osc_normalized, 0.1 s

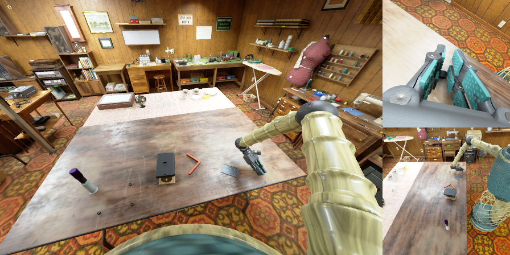R 596 -516 793, -70 -49 -53, -57 82 0, 15. Camera 136 -6 1591, 77 -5 -63, -6 -100 0

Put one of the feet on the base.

[-0.013, -0.008, 0.001, 0.104, -0.138, 0.000, 0.86]
